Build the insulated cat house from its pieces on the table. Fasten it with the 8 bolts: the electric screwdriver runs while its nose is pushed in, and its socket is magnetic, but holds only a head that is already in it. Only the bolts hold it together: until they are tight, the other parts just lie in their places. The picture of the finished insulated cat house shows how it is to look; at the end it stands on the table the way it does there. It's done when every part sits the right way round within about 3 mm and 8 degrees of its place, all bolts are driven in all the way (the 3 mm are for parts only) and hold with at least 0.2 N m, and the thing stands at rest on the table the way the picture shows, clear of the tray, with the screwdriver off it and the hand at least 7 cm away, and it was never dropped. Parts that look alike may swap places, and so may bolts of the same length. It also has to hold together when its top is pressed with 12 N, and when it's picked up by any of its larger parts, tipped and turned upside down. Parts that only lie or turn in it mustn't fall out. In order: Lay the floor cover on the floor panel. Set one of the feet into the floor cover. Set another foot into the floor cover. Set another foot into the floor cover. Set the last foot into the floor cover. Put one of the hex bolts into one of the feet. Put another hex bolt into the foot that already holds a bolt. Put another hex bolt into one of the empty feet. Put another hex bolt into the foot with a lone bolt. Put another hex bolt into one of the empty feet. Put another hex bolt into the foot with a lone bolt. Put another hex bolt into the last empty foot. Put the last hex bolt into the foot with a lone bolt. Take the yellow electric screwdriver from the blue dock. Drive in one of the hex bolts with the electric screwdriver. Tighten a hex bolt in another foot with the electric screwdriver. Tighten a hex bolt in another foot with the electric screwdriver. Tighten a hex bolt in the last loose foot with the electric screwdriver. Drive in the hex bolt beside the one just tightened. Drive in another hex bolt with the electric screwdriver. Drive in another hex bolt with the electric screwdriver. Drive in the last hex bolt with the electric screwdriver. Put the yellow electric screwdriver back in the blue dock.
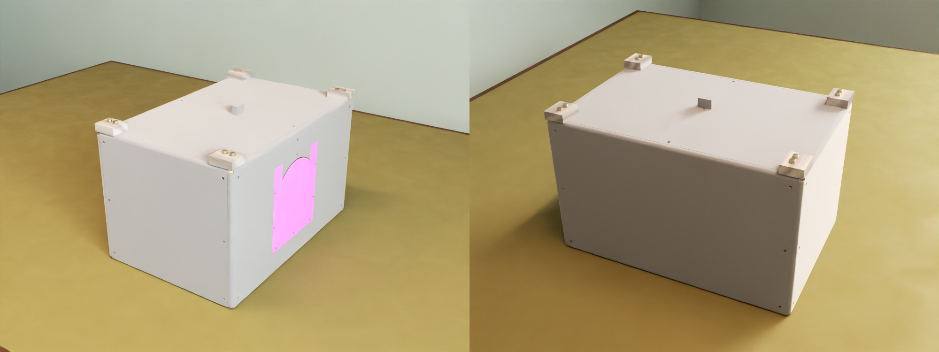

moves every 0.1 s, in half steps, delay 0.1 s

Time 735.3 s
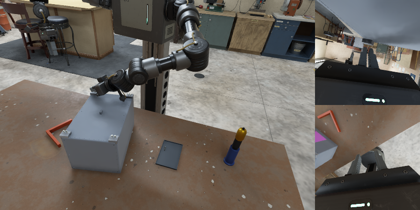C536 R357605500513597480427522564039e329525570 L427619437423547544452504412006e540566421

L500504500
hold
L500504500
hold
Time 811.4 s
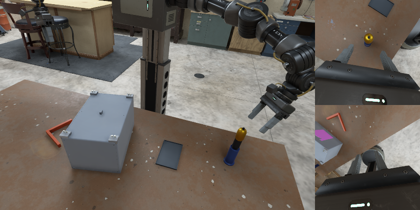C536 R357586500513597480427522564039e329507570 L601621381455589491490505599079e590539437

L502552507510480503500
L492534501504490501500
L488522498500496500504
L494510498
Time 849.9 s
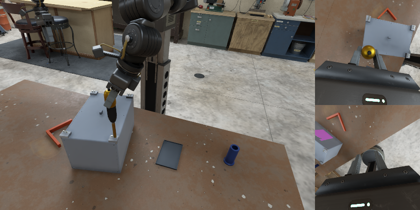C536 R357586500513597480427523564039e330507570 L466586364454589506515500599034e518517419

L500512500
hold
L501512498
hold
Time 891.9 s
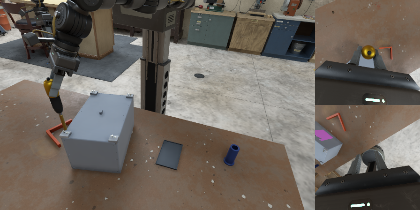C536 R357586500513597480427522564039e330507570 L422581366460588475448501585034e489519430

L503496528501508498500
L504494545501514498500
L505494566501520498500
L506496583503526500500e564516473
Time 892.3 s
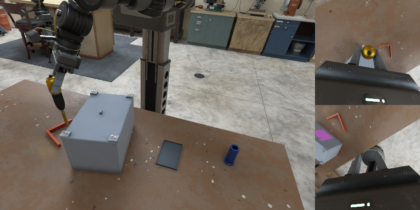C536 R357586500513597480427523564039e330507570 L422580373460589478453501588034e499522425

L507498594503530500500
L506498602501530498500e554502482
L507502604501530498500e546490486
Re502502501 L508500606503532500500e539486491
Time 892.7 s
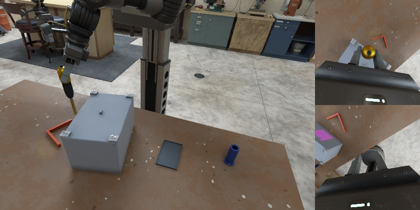C536 R358587500513597481427522564039e329507570 L423580392457589486472501596034e511523421

L507498607502532501500e533484491
Re502508501 L510506607503532500500
L505496603502532501500e518498497
Re502508501 L508506600502530501500
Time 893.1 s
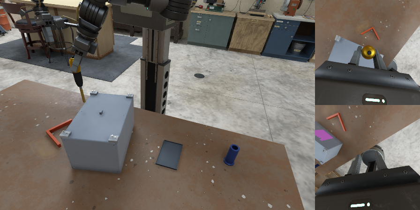C536 R357586500513597480427522564039e330508570 L425581414455589497494500600034e516523420

L504496586500526503500
L502498572502522504500
L505504554500516503500
L502498533500510503500
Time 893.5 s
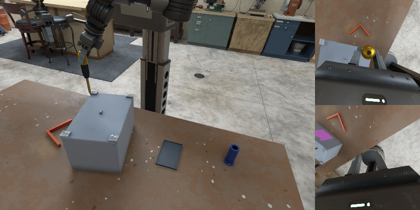C536 R357586500513597480427522564039e330507570 L426581431453588505511500599034e518523419

L500498516
hold
hold
hold
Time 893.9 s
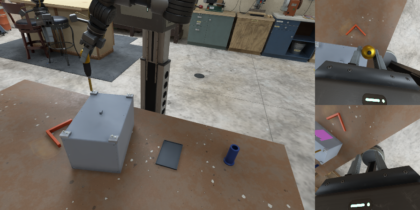C536 R357586500513597480427522564039e330507570 L426581433453588506514500599034e518524419

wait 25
L500498503
L501498506
L501498508
L501498511
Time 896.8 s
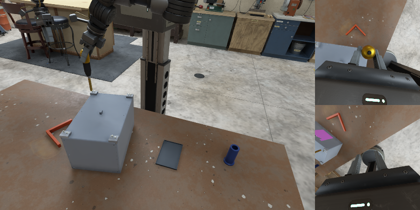C536 R357586500513597480427522564039e330507570 L426581434453588506514500599034e518524419

L500500513
L500502513
L499502510
L501502506
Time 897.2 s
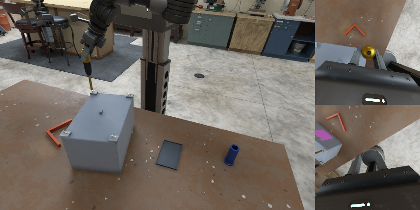C536 R357586500513597480427522564039e330507570 L425582436453588506514500599034e517524419

L502502504
L500502503
L502502501
hold
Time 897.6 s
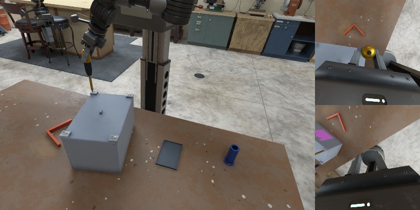C536 R357586500513597480427522564039e330507570 L425583437453588506514500599034e517525419

hold
L500500500
hold
hold
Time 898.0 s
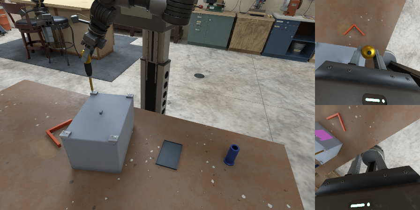C536 R357586500513597480427522564039e330507570 L425583437453588506514500599034e517525419

L502500501
hold
hold
L500500500
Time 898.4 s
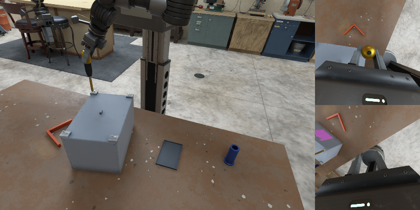C536 R357586500513597480427522564039e330507570 L425583437453588506514500599034e517525419

hold
L500500500
L502500501
hold
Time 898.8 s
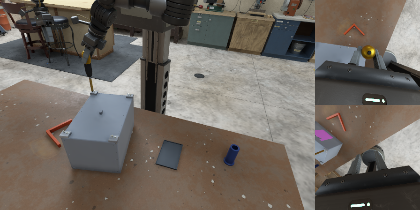C536 R357586500513597480427522564039e330507570 L425584437453588506514500599034e517526419

hold
L500498500
hold
hold
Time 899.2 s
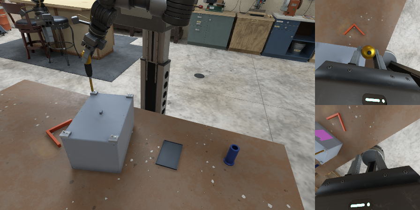C536 R357586500513597480427522564039e330507570 L425584437453588506514500599034e517526419

hold
hold
hold
hold
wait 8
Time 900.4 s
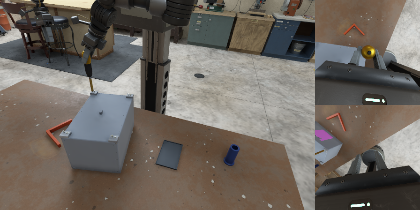C536 R357586500513597480427522564039e330507570 L425584437453588506514500599034e517526419

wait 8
L502502501
L502506501
L502510501
L500512500
hold
hold
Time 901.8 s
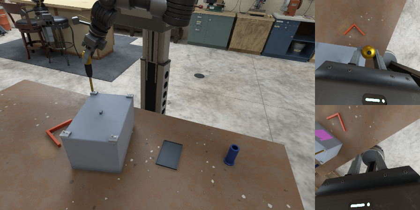C536 R358586500513597480427522564039e330507570 L426584437453588506514501599034e517526419

L500508500
hold
L500510500
hold
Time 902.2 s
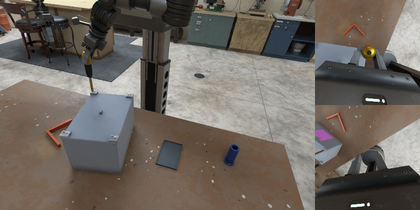C536 R358586500513597480427522564039e330507570 L426585437453588506514501599034e517526419

L500508500
hold
hold
L500508500e495534503
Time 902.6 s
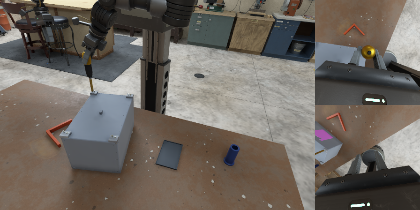C536 R358586500513597480427522564039e330507570 L426585437453588506514501599034e517527419

L500510500
hold
hold
hold
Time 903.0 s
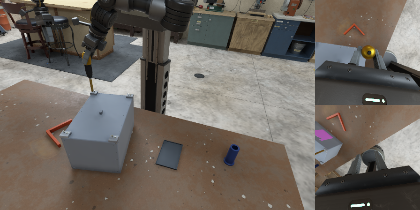C536 R358586500513597480427522564039e330507570 L425585437453588506514501599034e516530420

L500510500
hold
hold
hold
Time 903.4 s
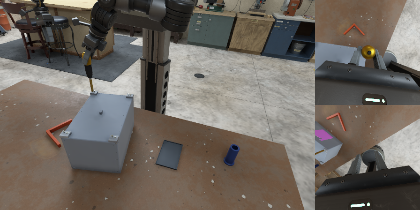C536 R358586500513597480427522564039e330507570 L426585437453588506514501599034e516530420

L500510500
hold
L500510500
L500510500
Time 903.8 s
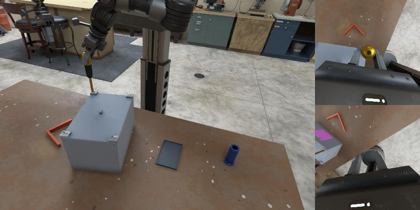C536 R358586500513597480427522564039e330507570 L426585437453588506514501599034e516531420

hold
L500512500
hold
L500510500
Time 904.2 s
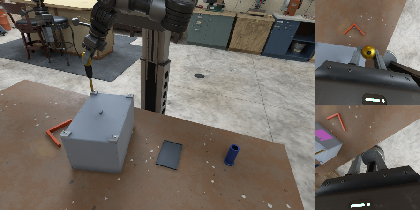C536 R358586500513597480427522564039e330507570 L426586437453588506514501599034e516531420

hold
L500510500
hold
hold
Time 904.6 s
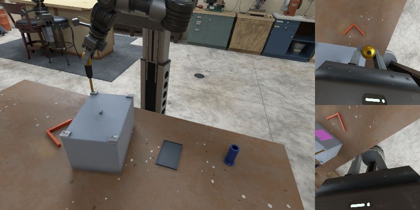C536 R358586500513597480427522564039e330507570 L425586437453588506514501599034e516531420

L500510500
L500512500
hold
hold
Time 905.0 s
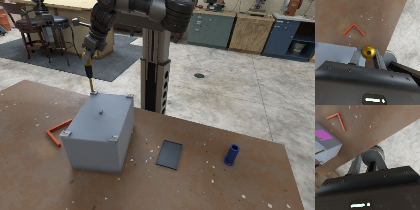C536 R358586500513597480427522564039e330507570 L426586437453588506514501599034e516531420

hold
hold
hold
hold
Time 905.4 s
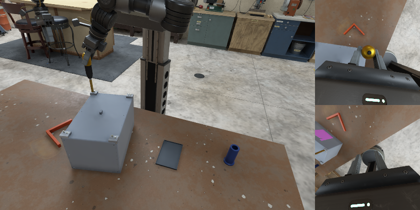C536 R358586500513597480427522564039e330507570 L425586437453588506514501599034e516531420

L500512500
hold
hold
hold
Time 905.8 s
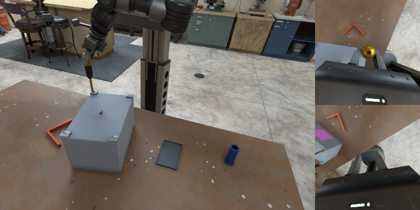C536 R358586500513597480427522564039e330507570 L425586437453588506514501599034e516531420

hold
hold
hold
hold
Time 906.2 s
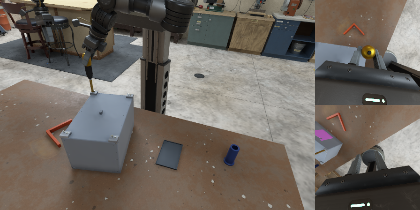C536 R358586500513597480427522564039e330507570 L425586437453588506514501599034e516531420

hold
L500512500
hold
hold
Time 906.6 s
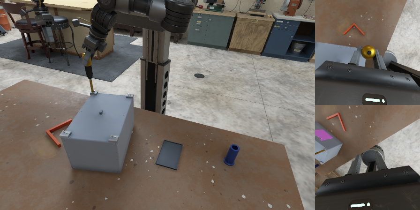C536 R358586500513597480427522564039e330507570 L425586437453588506514501599034e516531420

hold
hold
hold
L500512500
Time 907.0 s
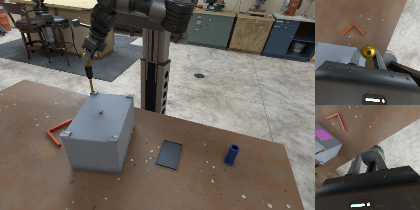C536 R358586500513597480427522564039e330507570 L425586437453588506514501599034e517531420

hold
hold
hold
hold
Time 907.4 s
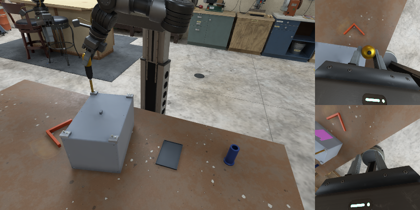C536 R358586500513597480427522564039e330507570 L425586437453588506514501599034e517531420

hold
hold
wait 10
L500506500
L500500500e500488500
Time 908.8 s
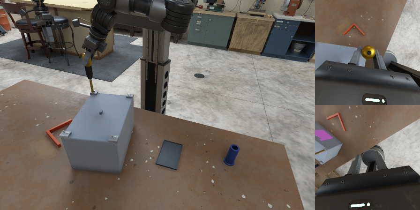C536 R358586500513597480427522564039e330507570 L425586437453588506514501599034e517531420

L500492500
L500486500e500472497
L500478500
L502470501
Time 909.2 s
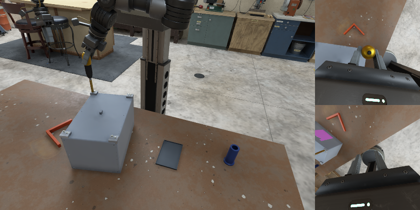C536 R357587500513597481427522564039e330507570 L425584437453588507514500599034e517527420

L503474503
L502486501
L500492500
hold
